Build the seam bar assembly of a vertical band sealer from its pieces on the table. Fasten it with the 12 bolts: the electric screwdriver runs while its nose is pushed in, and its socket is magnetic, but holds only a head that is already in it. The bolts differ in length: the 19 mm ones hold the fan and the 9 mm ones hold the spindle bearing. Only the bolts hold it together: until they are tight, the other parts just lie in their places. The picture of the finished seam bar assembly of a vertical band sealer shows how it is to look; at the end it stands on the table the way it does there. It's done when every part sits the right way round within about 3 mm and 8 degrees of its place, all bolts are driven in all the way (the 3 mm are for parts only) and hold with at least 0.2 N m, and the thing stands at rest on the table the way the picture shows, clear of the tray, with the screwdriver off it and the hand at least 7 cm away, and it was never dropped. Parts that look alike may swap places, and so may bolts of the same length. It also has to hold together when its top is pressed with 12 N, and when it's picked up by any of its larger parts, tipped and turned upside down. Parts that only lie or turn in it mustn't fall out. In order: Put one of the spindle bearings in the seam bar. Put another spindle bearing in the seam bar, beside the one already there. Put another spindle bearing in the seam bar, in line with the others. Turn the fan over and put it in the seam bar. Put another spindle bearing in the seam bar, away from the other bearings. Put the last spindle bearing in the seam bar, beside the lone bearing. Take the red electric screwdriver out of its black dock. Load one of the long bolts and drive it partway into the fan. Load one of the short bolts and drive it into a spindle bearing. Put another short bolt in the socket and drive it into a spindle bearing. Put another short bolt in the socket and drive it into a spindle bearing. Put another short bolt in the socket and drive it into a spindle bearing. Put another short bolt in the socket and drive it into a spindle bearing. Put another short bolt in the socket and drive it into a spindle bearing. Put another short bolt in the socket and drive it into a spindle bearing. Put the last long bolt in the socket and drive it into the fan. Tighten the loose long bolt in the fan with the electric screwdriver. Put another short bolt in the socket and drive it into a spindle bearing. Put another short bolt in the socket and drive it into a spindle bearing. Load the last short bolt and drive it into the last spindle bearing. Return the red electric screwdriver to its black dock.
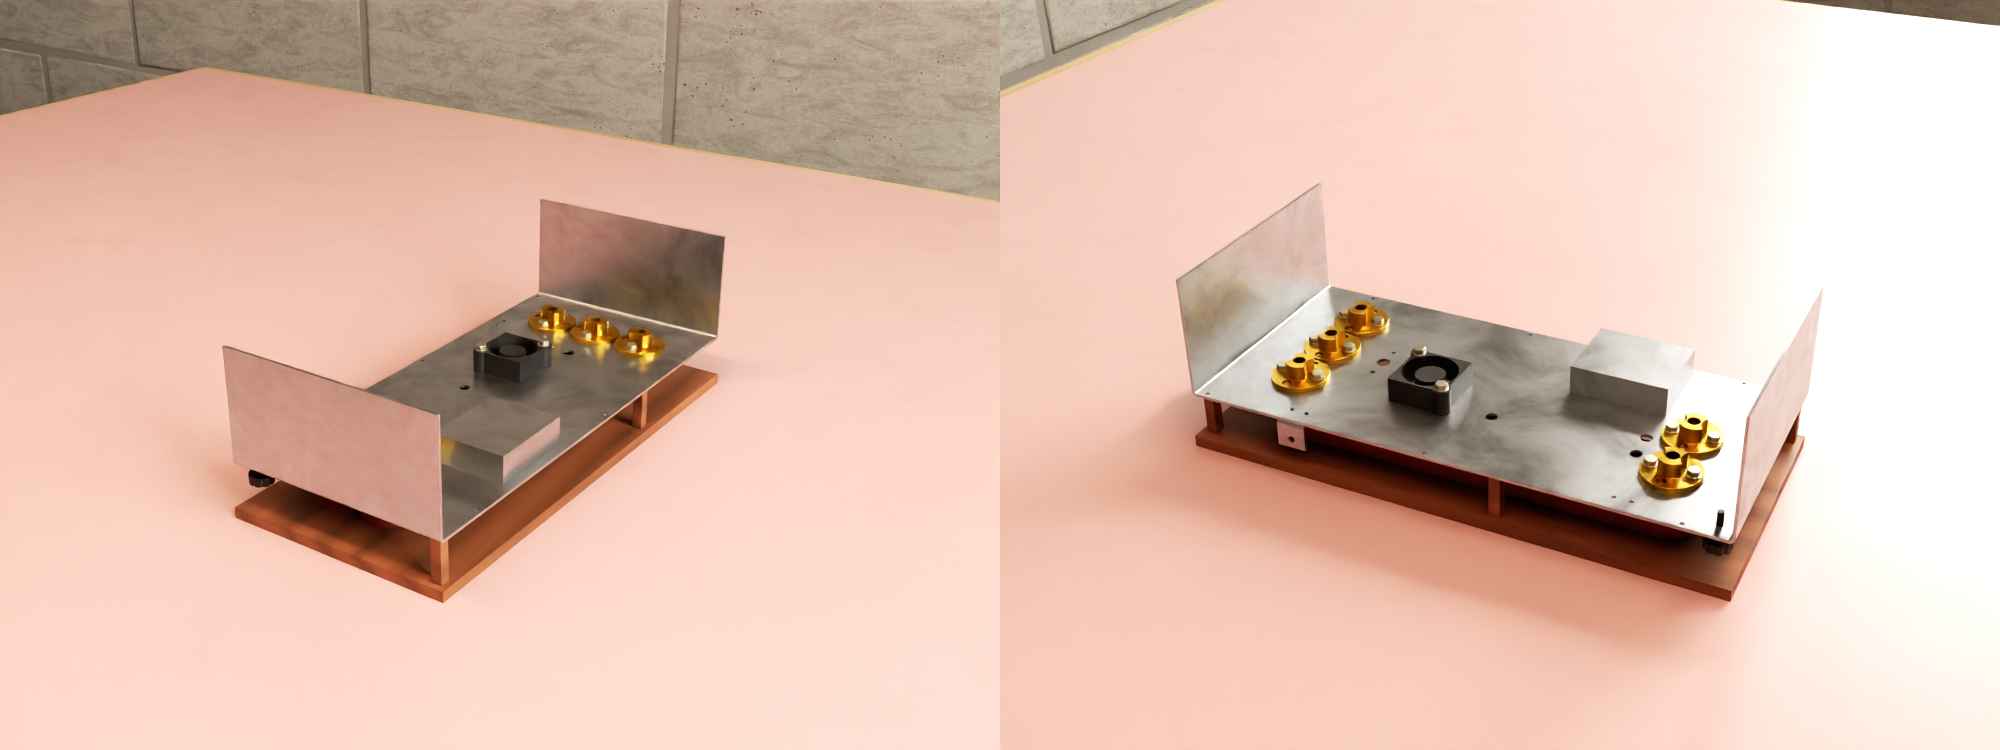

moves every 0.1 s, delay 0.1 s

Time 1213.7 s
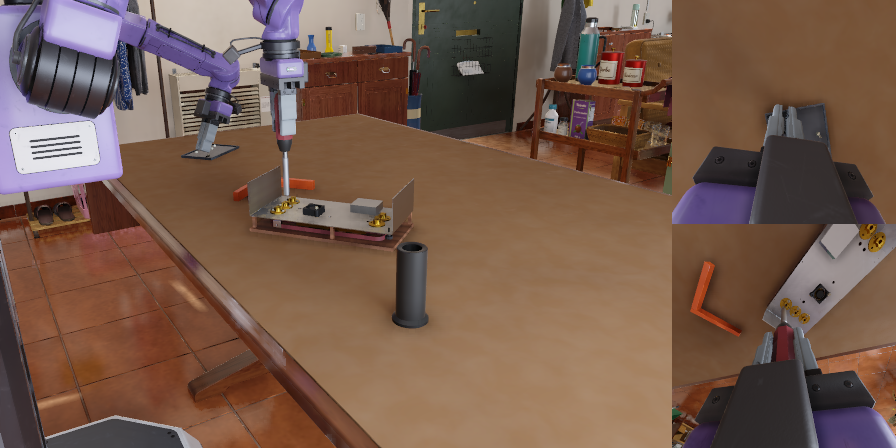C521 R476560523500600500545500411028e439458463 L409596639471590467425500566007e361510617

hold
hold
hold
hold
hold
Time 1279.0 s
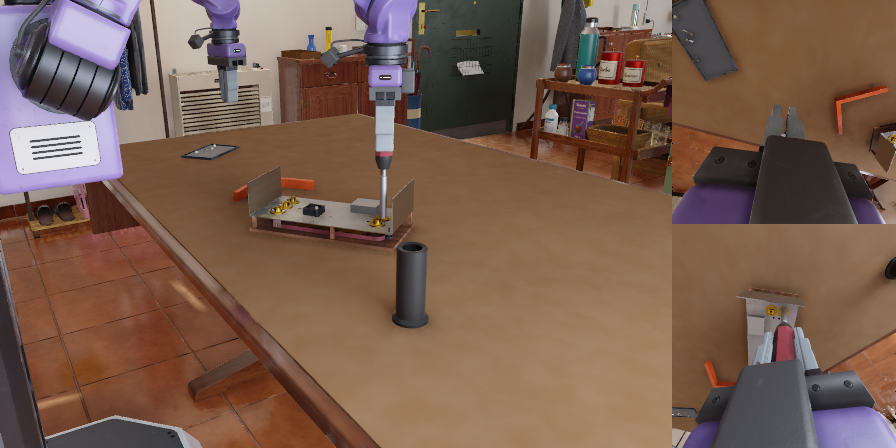C521 R519561489500600500494500400028e454463457 L434560613501600500568499427009e369461582

L480522529504483496500
L476526536506478495491
L473530541507475495500
L471531544508473495500
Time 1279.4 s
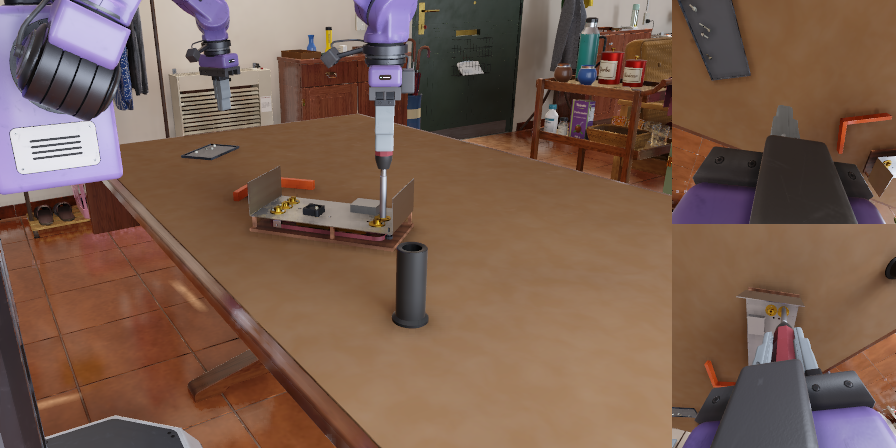C521 R519561489500600500494500400028e454463457 L427568624505600506583499444000e369462584

L470532546509473496500e512507508
L469532547510472496500
L468532546510472497500
L468532546510472497500
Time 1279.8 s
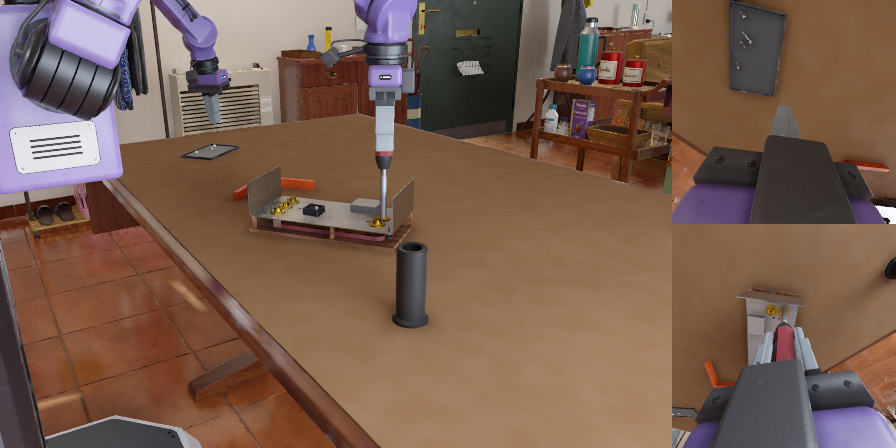C521 R519561489500600500494500400028e454463457 L417579639506598517596499472000e374465587

L469531545510473498500
L469530544510474499500
L472528540509476500500
L475526534508480500500
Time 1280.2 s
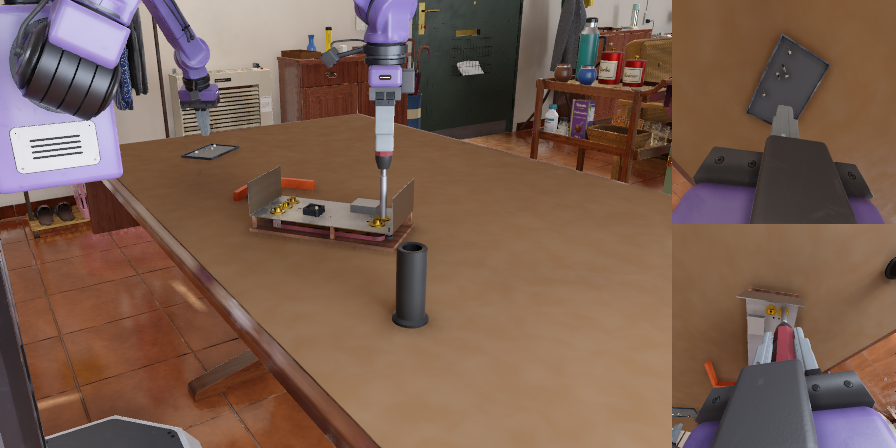C521 R519561489500600500494500400028e454463457 L408589653500596528600499501000e383471591

L481522525506485500500
L487518517504490500500
L493513509503494501500
L496509504
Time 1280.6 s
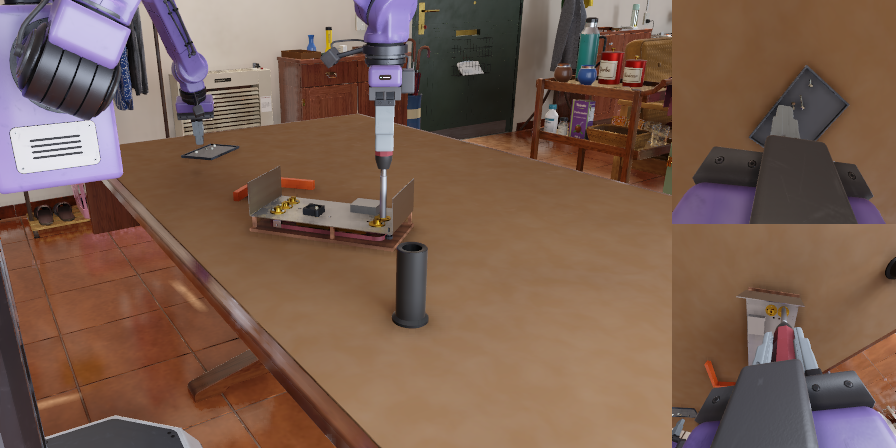C521 R519561489500600500494500400028e454463457 L403596660496594533599499515000e389477593

L498505502501499500500
hold
hold
L500500500
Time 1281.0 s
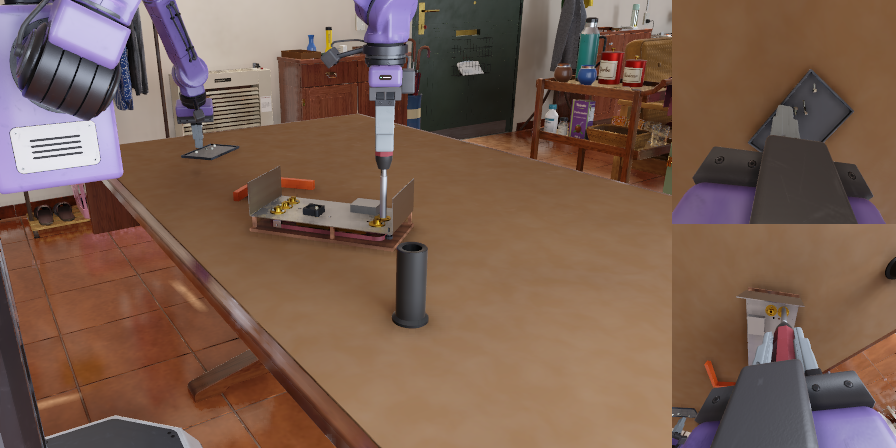C521 R519561489500600500494500400028e454463457 L402597660495594533599499516000e390479594

hold
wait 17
L500501500
L500502500
L500504501
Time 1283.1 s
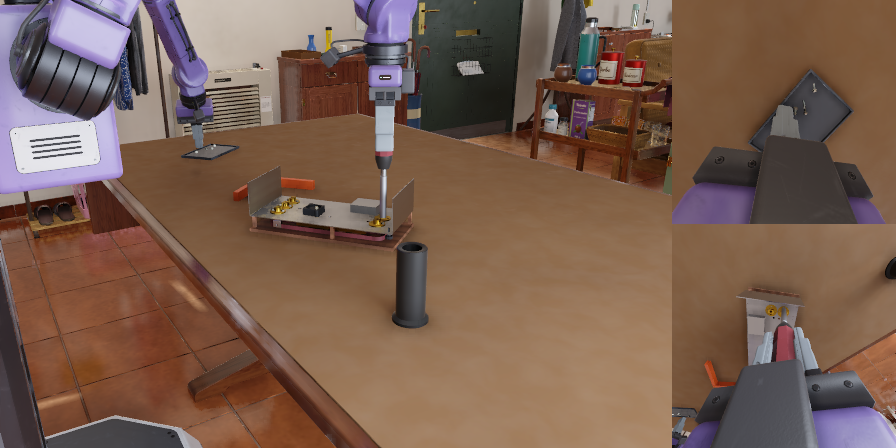C521 R519561489500600500494500400028e454463457 L402597660495594534599499516000e390479594

L500505501
L500506500
L500505499
L500503498
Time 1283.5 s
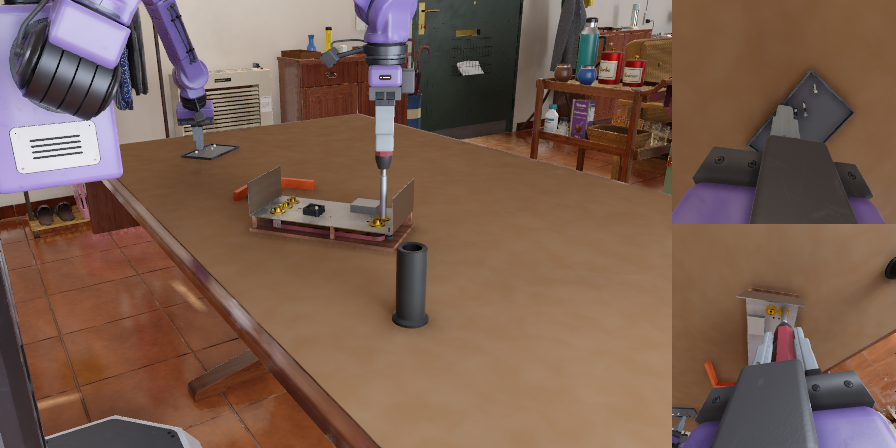C521 R519561489500600500494500400028e454463457 L402599661495594533599499516000e390480595

L500501497
L500500495
L500500494
L501500494
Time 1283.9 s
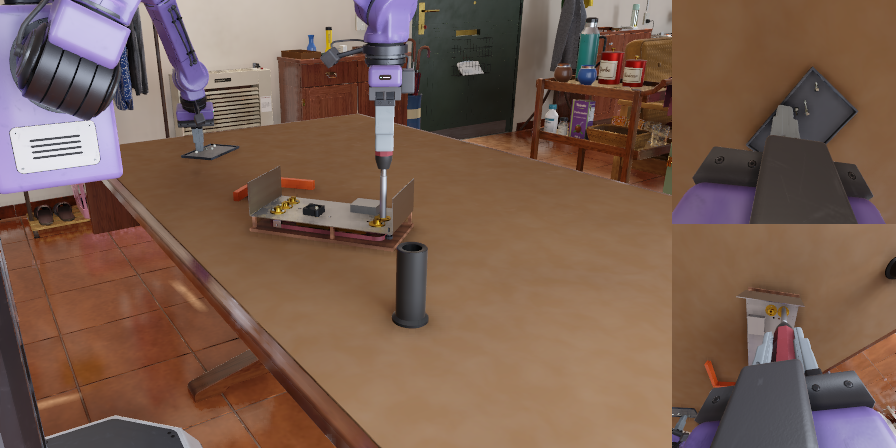C521 R519561489500600500494500400028e454463457 L402600659495594533599499516000e391480594

L501500494
L501500494
L501499494
L501499494
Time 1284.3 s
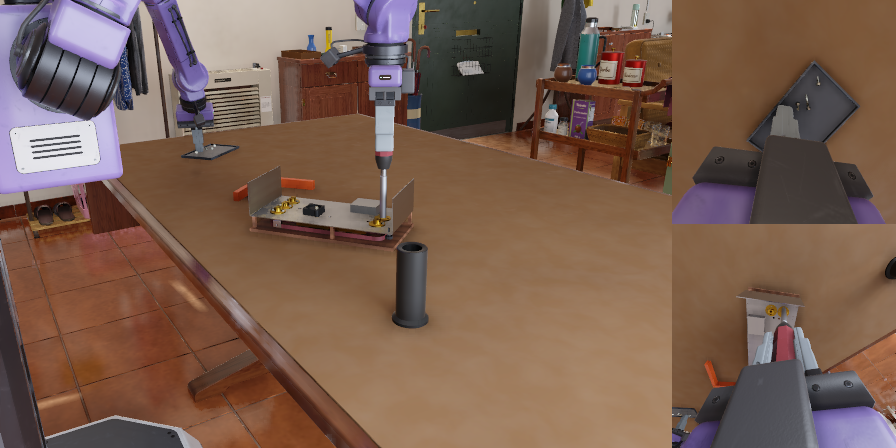C521 R519561489500600500494500400028e454463457 L403600658495594534599499516000e392479593

L501499494
L501500493
L501500493
L501500493
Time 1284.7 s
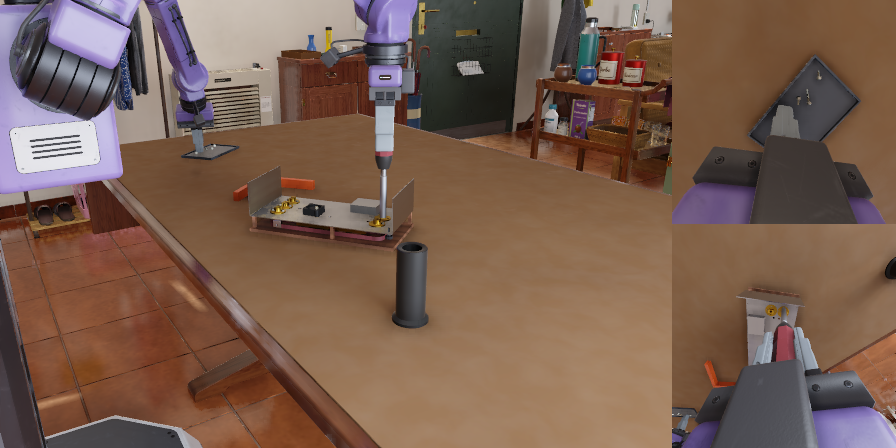C521 R519561489500600500494500400028e454463457 L403600656495594534599499516000e393478591

L501500494
L501500494
L500500494
hold
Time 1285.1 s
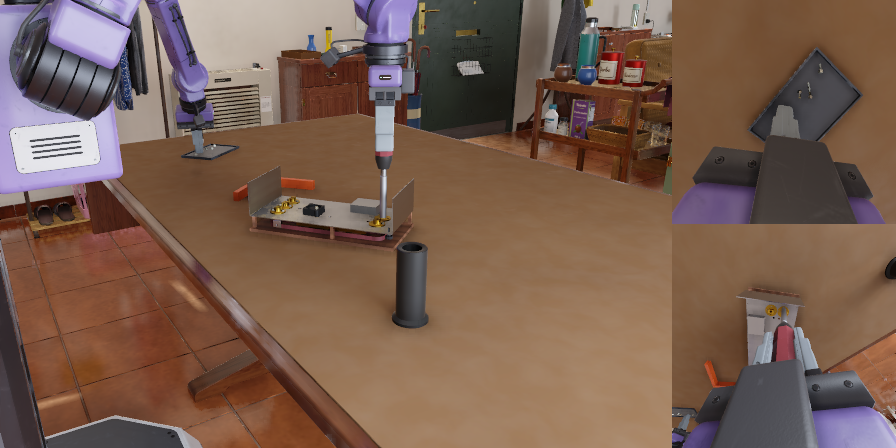C521 R519561489500600500494500400028e454463457 L404600654495594534599499516000e394478590

hold
L500499499
hold
hold
L500500500
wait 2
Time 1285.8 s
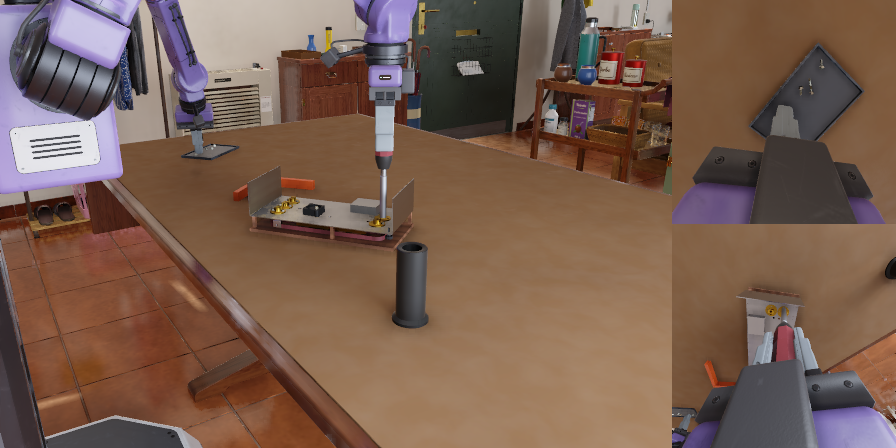C521 R519561489500600500494500400028e454463457 L404600653495594534599499516000e394478590

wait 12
L499498501
L499496502
L499493503500498500500
L499491505500495500500
L499490509500490500500
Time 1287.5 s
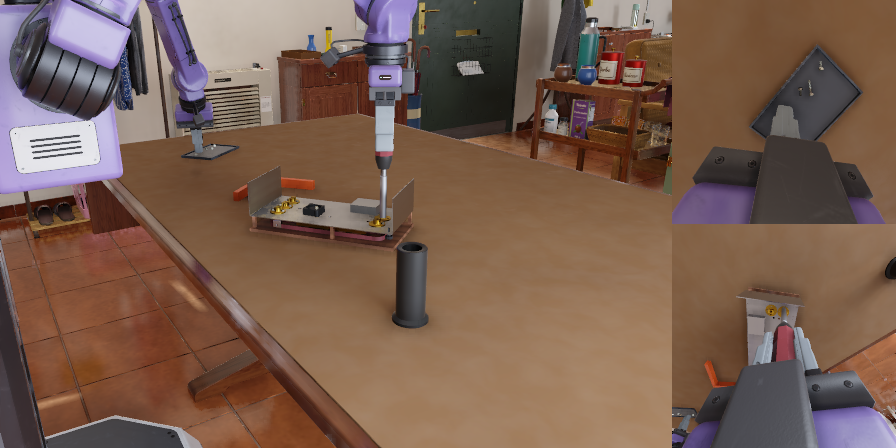C521 R519561489500600500494500400028e454463457 L403598653495594533599499517000e393477590

L499490514500484500500
L498492521500477500500
L498493526500472500500e510516506
L498497526500471500500
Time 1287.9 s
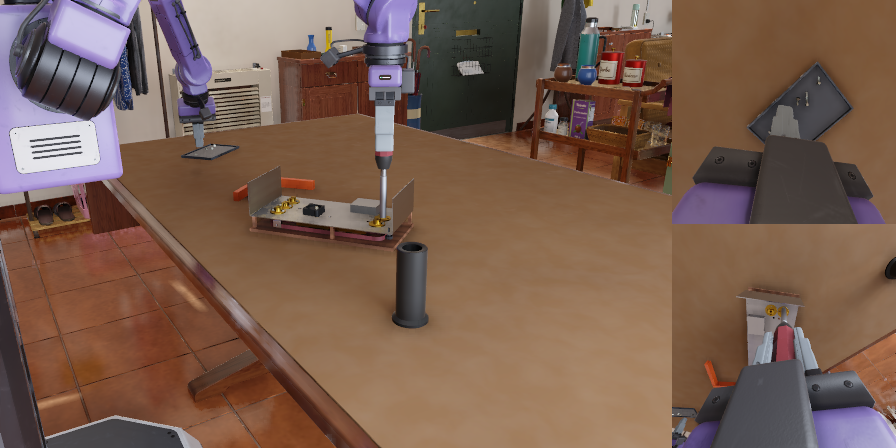C521 R519561489500600500494500400028e454463457 L403595658489594532593499535000e396479590

L498501522500474500500
L499504516500480500500
L499506511500487500500
L500505506500493500500
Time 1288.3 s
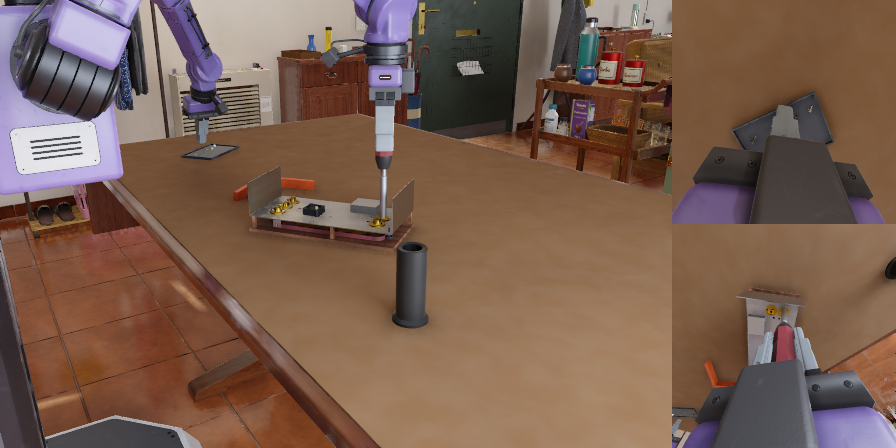C521 R519561489500600500494500400028e454463457 L403596665480594527580500560000e399486593

L500505503
L500503501
hold
hold
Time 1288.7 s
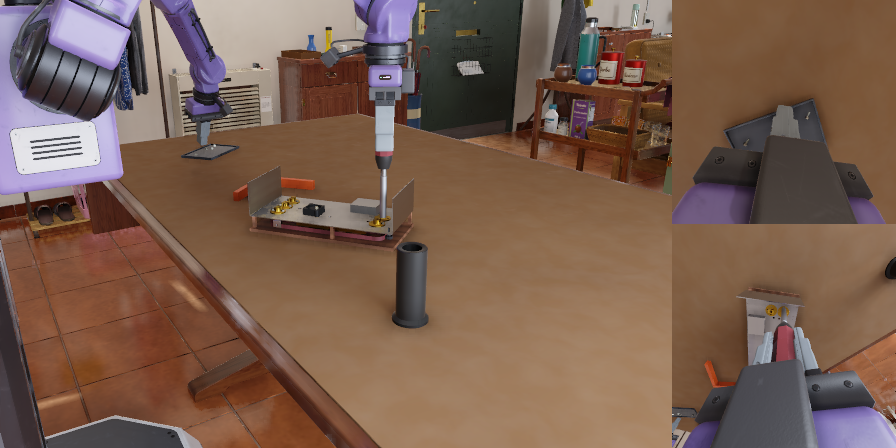C521 R519561489500600500494500400028e454463457 L403597666479594526577500563000e399487594

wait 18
L500501500
L500503499
L500505499
L499505499
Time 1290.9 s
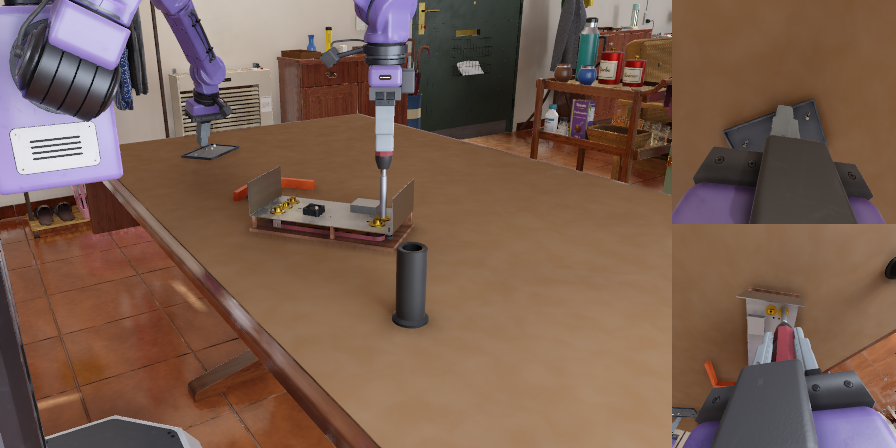C521 R519561489500600500494500400028e454463457 L403598666479594526577500563000e399488594

L499505499
L500504498
L501503497
L502501496
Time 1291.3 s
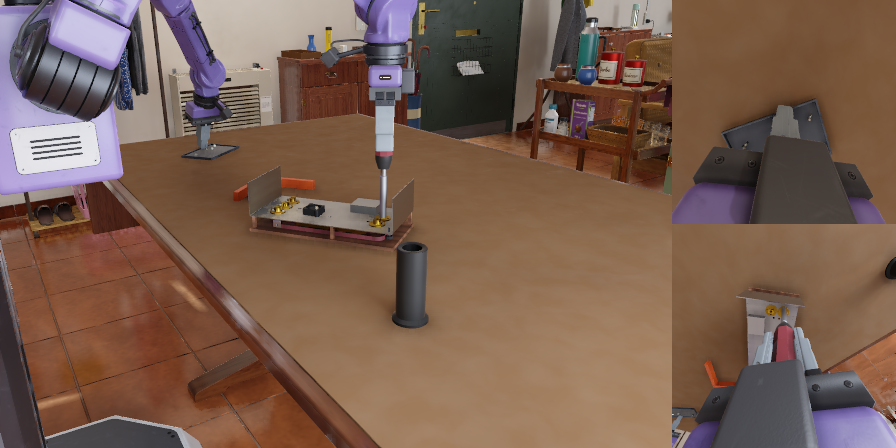C521 R519561489500600500494500400028e454463457 L403600666479594526577500563000e400489594

L503500496
L503500496
L503500495
L503500495
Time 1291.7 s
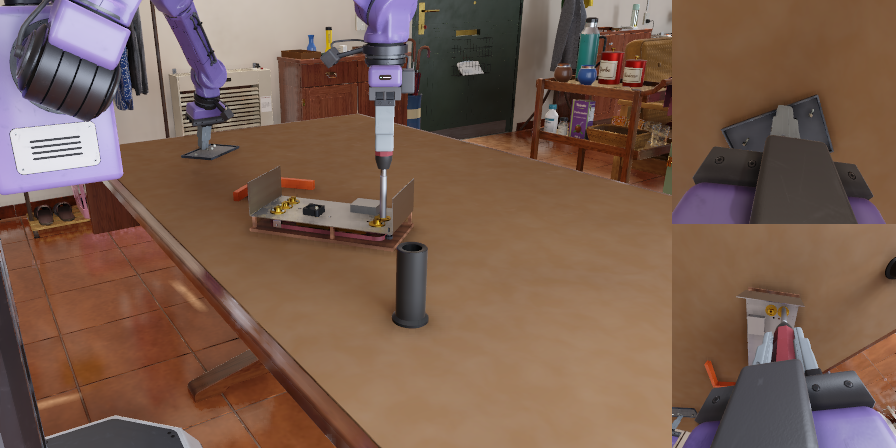C521 R519561489500600500494500400028e454463457 L404600665479594526577500563000e401488593

L504500495
L504499495
L504499495
L504499495
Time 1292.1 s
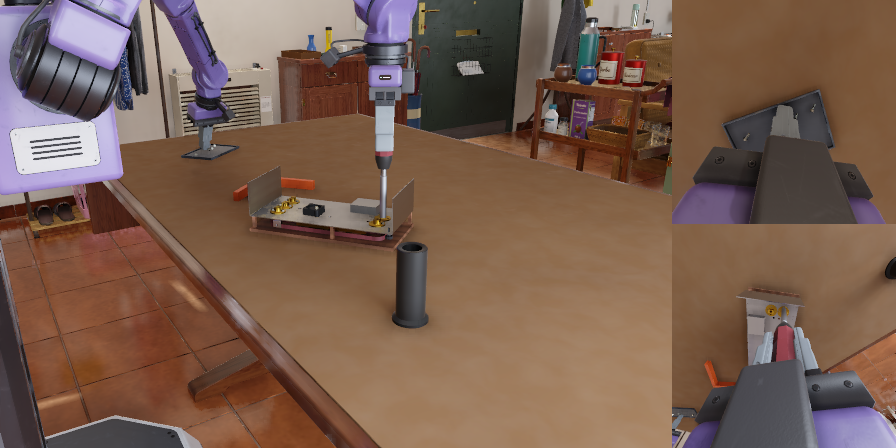C521 R519561489500600500494500400028e454463457 L405600663479594526577500563000e402488592

L504500495
L504500495
L504500496
L503500496
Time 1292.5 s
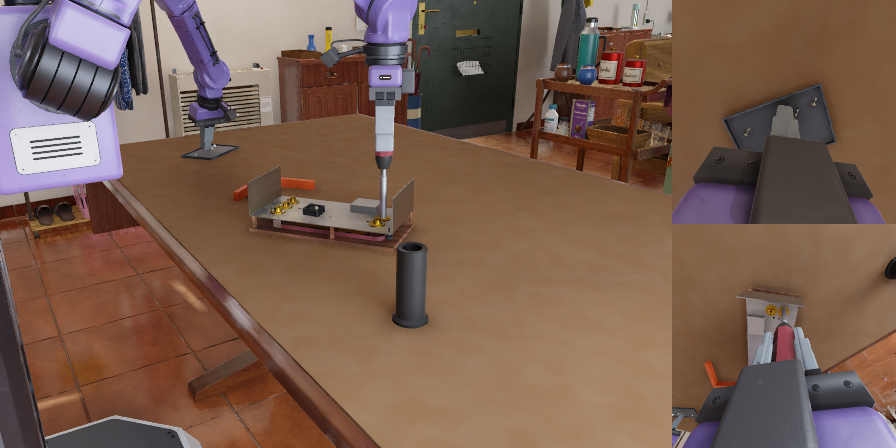C521 R519561489500600500494500400028e454463457 L407600661479594526577500563000e403488591

L503500496
L502500496
hold
hold
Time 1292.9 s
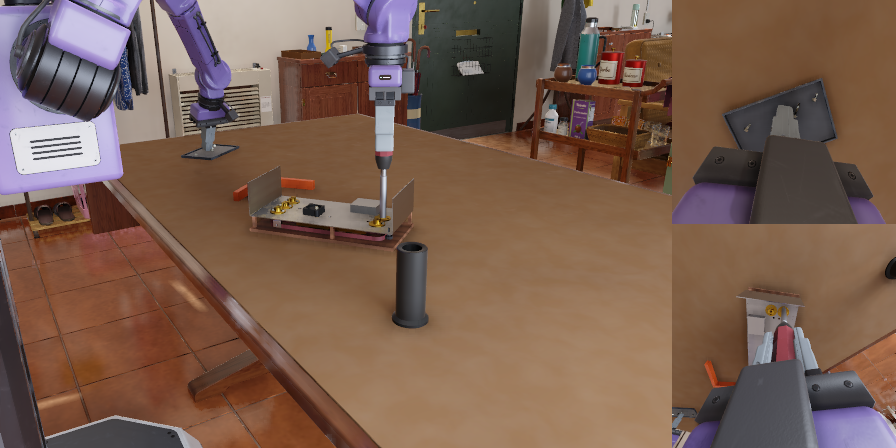C521 R519561489500600500494500400028e454463457 L408600660479594526577500563000e403487590

hold
L500500500
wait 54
L499499500
L499497501
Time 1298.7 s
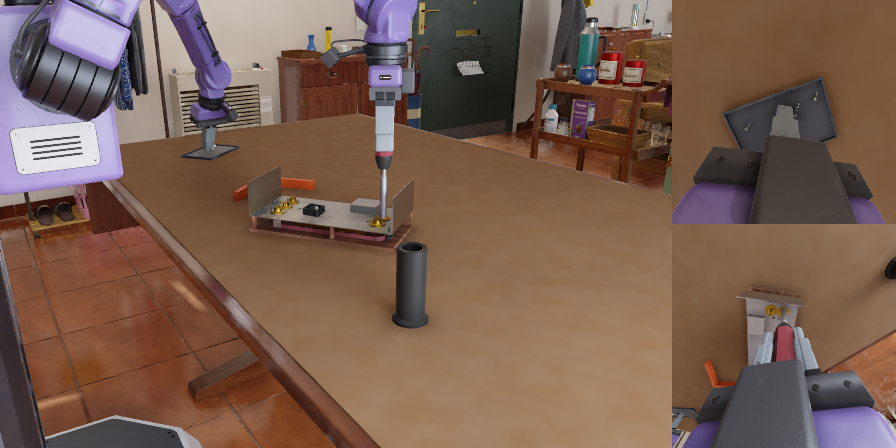C521 R519561489500600500494500400028e454463457 L408600660479594526577500563000e403487590

L499496501
L499493504500498500500
L499491507500496500500
L497490515500492500500
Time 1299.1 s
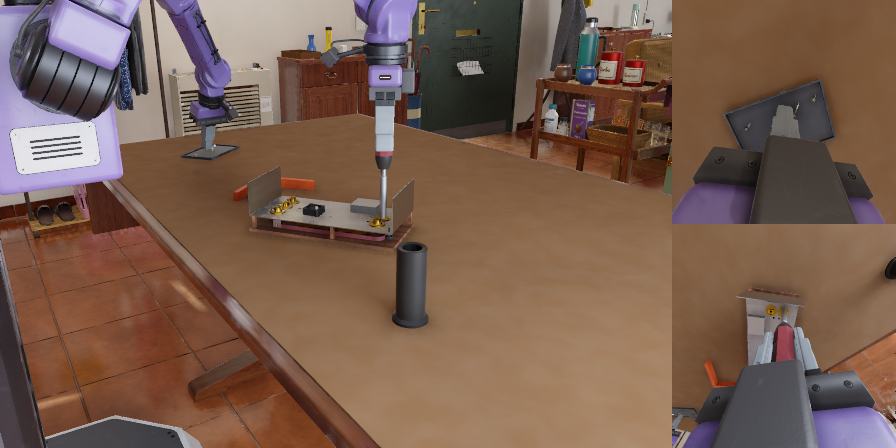C521 R519561489500600500494500400028e454463457 L407598661479594526576500565000e403487590

L496490522500488500500
L494493529500485500500
L494497533500483500500
L495501529500486500500
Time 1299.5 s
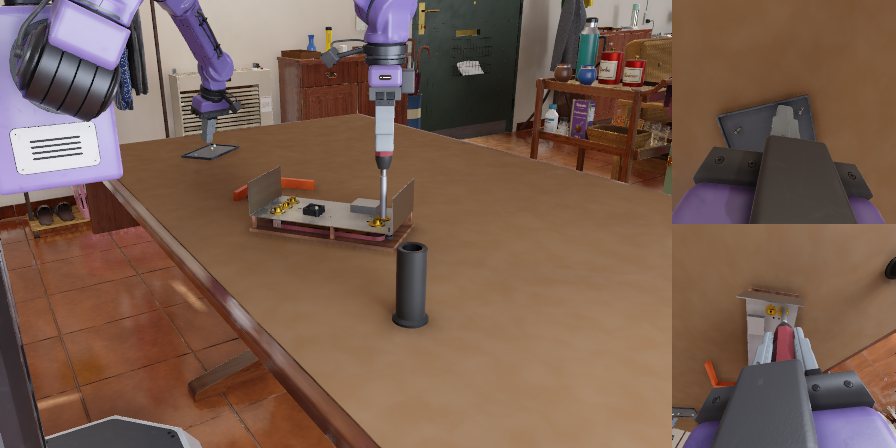C521 R519561489500600500494500400028e454463457 L406595670475594522566500575000e401491594

L497504521500489500500
L498505512
L499505505501497500500
L500504501
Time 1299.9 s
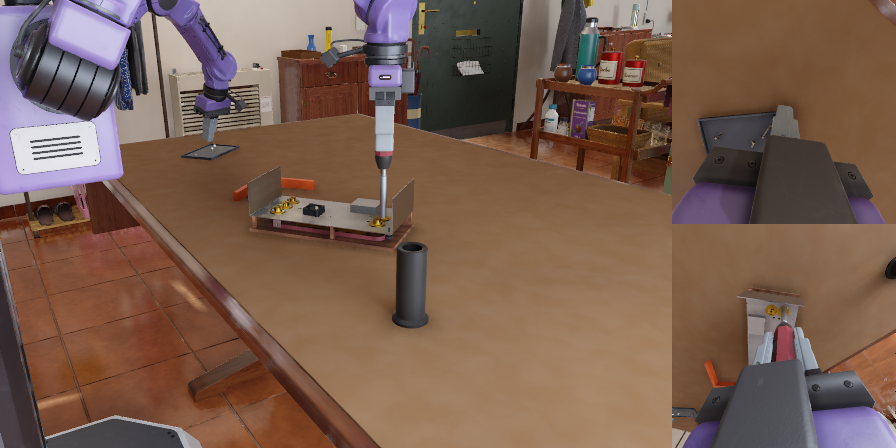C521 R519561489500600500494500400028e454463457 L405597675473594519558500581000e401497598

hold
L500501500
hold
hold
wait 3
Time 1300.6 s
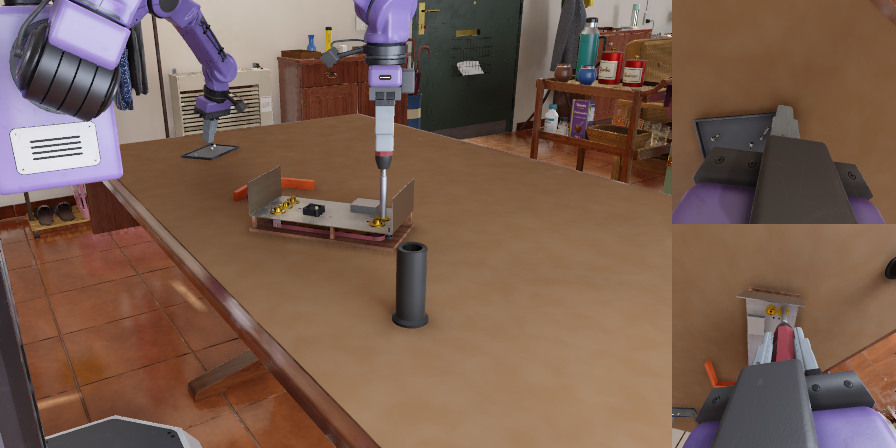C521 R519561489500600500494500400028e454463457 L405597675473594520558500581000e401498598

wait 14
L500502500
L500503500
L500505499
L500505499
L501505499
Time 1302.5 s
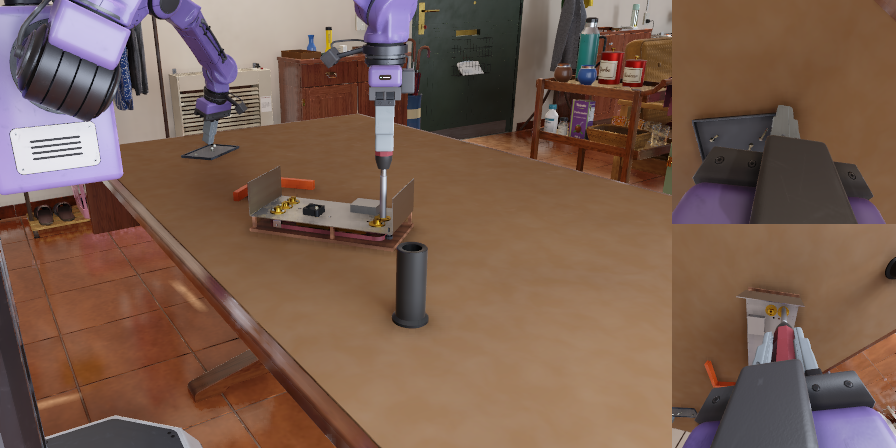C521 R519561489500600500494500400028e454463457 L405599675473594520558500581000e401498598

L502503498
L503502497
L503501497
L503500497
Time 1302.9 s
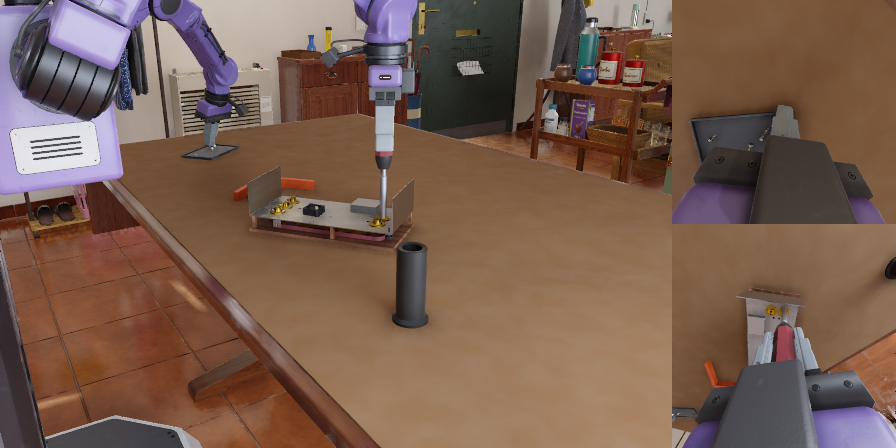C521 R519561489500600500494500400028e454463457 L406600674473594520558500581000e402499598

L504500497
L504499497
L505499496
L505499496
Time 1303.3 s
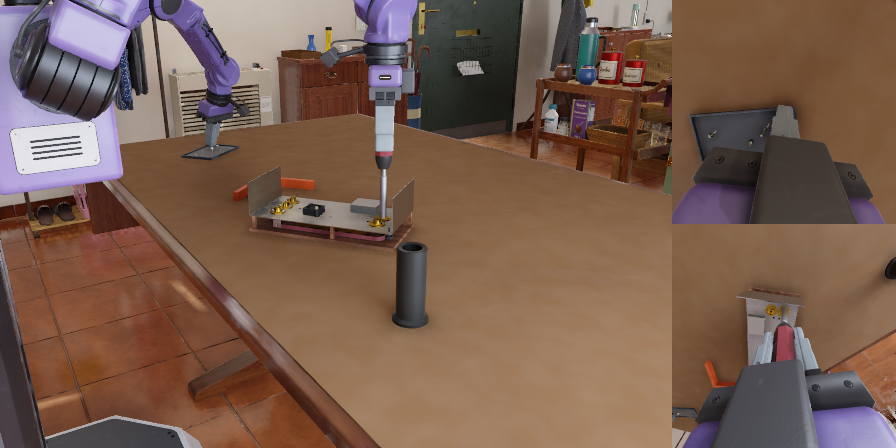C521 R519561489500600500494500400028e454463457 L408600673473594520558500581000e403499597

L505499496
L505499497
L504500497
L504500497
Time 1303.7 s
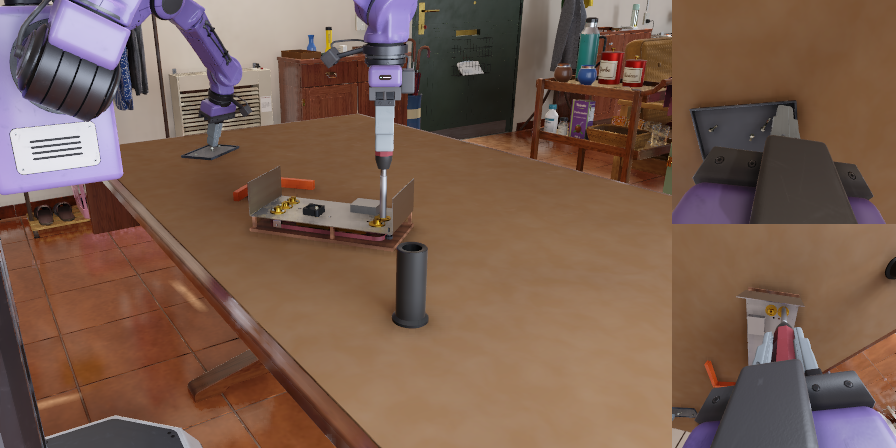C521 R519561489500600500494500400028e454463457 L409599672473594520558499581000e404499597

L504501496
L504501496
L505501496
L505501496
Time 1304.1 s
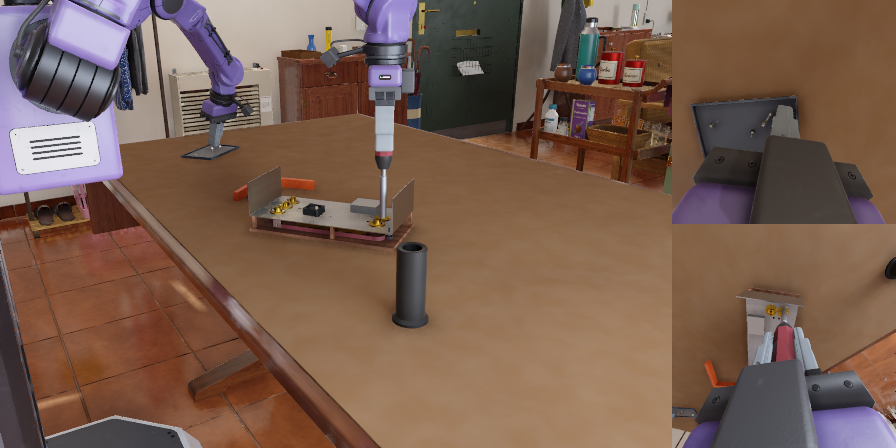C521 R519561489500600500494500400028e454463457 L411599671473594520558499581000e404498596

L504502497
L498501501
hold
hold
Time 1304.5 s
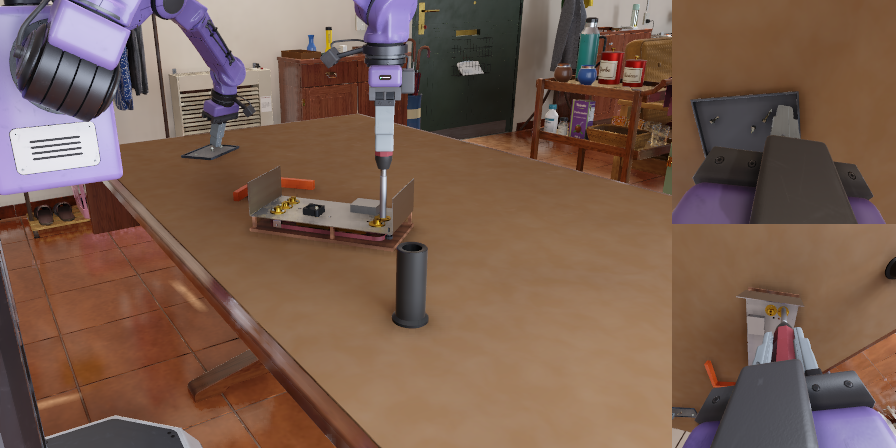C521 R519561489500600500494500400028e454463457 L411599671473594520558499581000e405498595

hold
hold
hold
hold
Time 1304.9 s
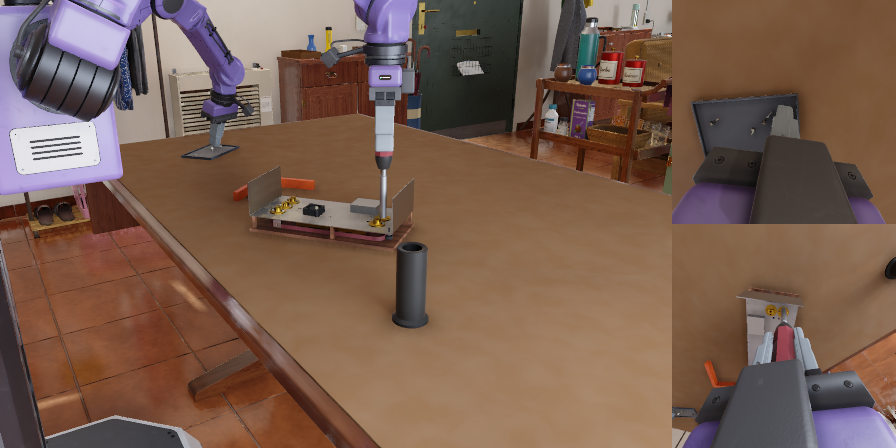C521 R519561489500600500494500400028e454463457 L411599671473594520558499581000e404498596

hold
hold
hold
hold
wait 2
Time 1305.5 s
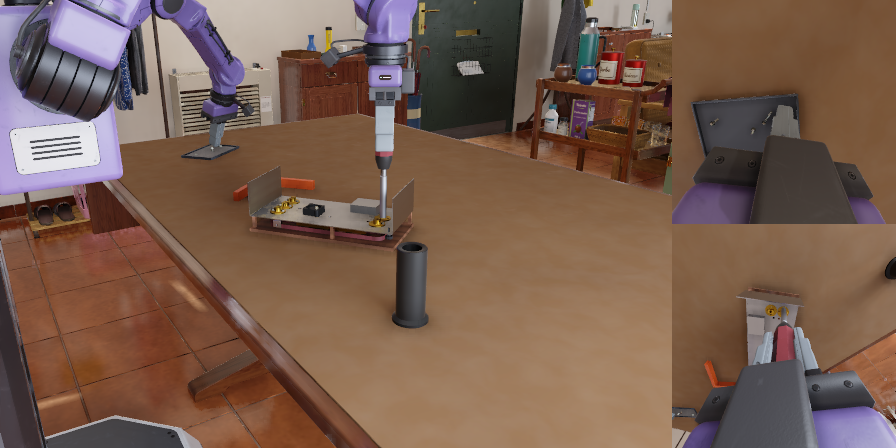C521 R519561489500600500494500400028e454463457 L411599671473594520558499581000e404498596

hold
hold
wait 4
L499500501
L499498501
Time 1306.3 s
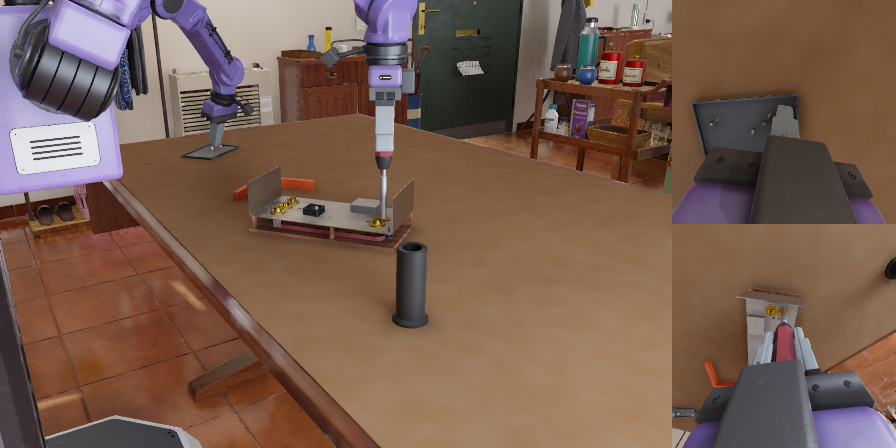C521 R519561489500600500494500400028e454463457 L411599671473594520558500581000e404498596

L499494501500502500514
L499491500500505499508
L501489499499511499500
L503489498498519498500
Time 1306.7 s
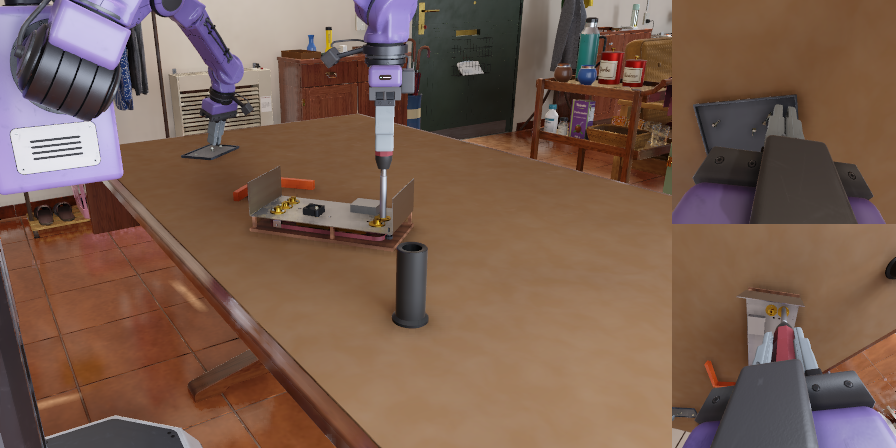C521 R519561489500600500494500400028e454463457 L410597671474594521562499578006e403496595

L505491496497526498500
L506493495497534497500
L508495494496538497500
L508495494496541498500
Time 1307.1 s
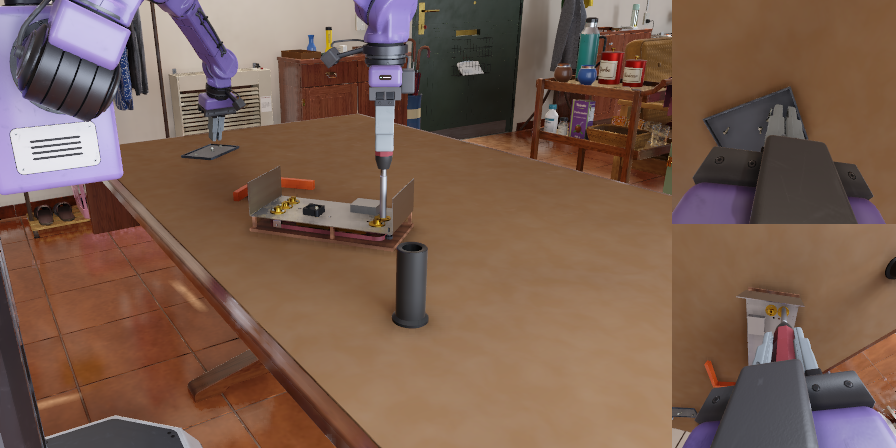C521 R519561489500600500494500400028e454463457 L412595670485596525585500553006e398489595

L509495493495542498500
L508495492495543499500
L508495491495542499500
L508495491495542499500
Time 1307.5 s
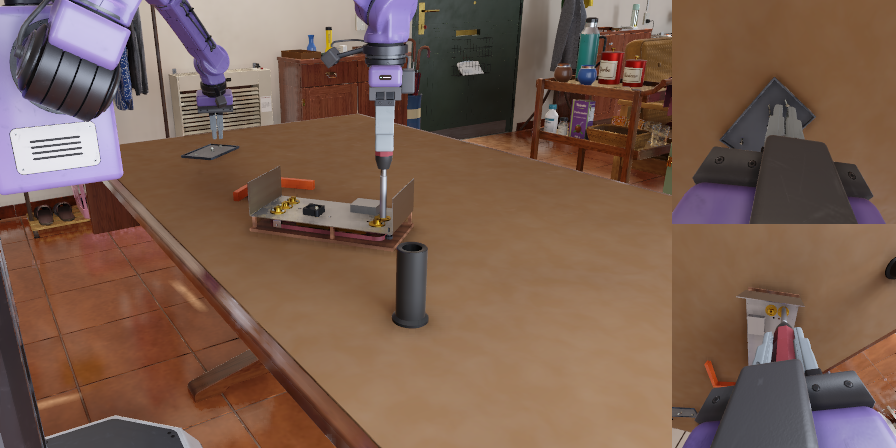C521 R519561489500600500494500400028e454463457 L415593667498597523600500508006e387483599

L508495491495542500500
L507495491495542501500
L506496490495543502500e464505515
L506496490495543502500
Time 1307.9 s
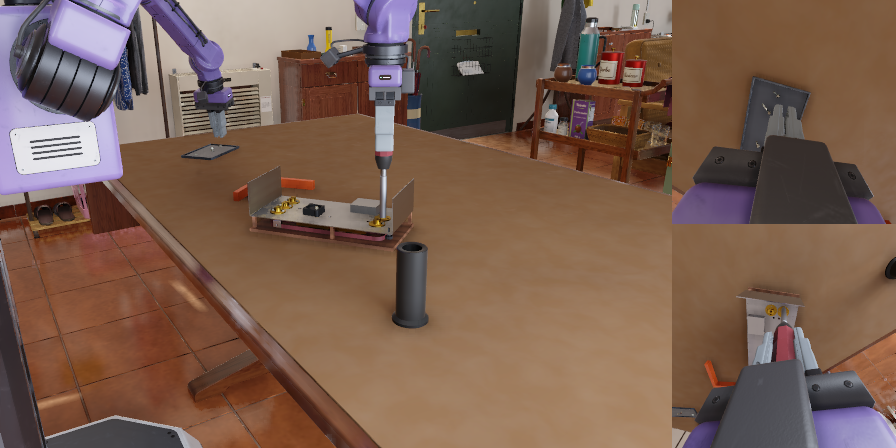C521 R519561489500600500494500400028e454463457 L417591664507598516592500461006e376483603

L505495491495542503500
L505494491496542503500
L505495491496542504500
L505495491497542504500
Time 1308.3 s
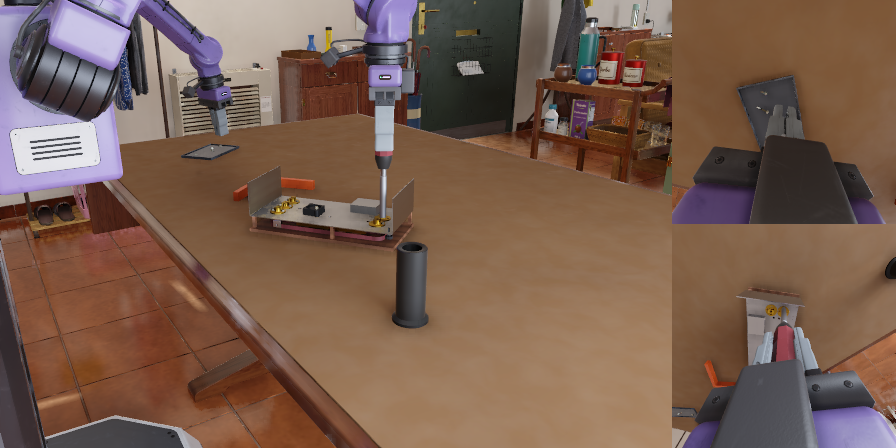C521 R519561489500600500494500400028e454463457 L419590661510599507563499423006e367486607

L504496491497542504500
L503495492498542504500
L503496492499542505500
L504495492499542505500e495509506
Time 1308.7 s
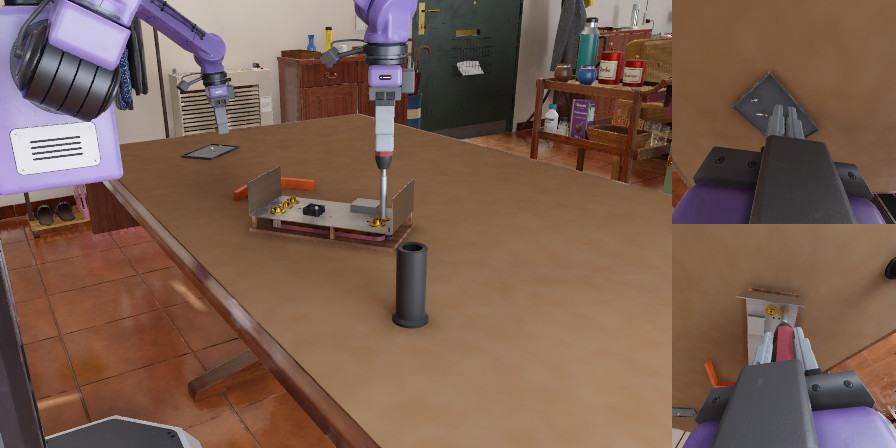C521 R519561489500600500494500400028e454463457 L420588659507600501520499402006e364489609

L504495493500540505500
L504496493500537505500
L502497494501531504500
L502497495501523503500
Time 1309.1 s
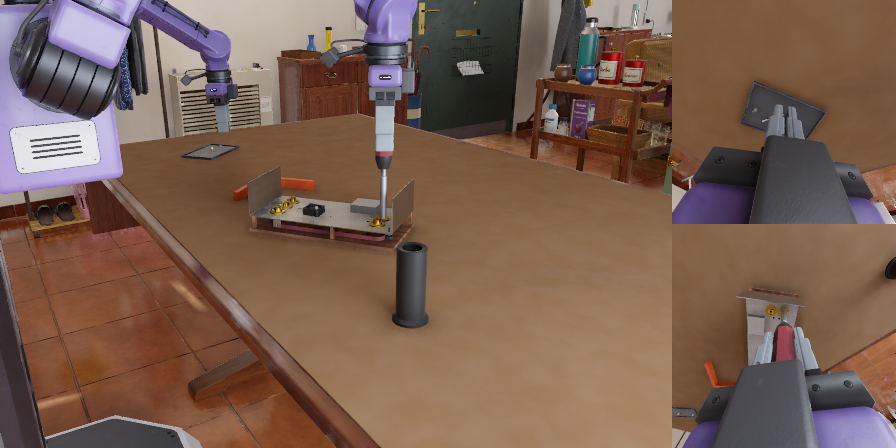C521 R519561489500600500494500400028e454463457 L421587657501600499478499403006e363491611

L501498497500515501500
hold
L499500500500503500500
L500500500
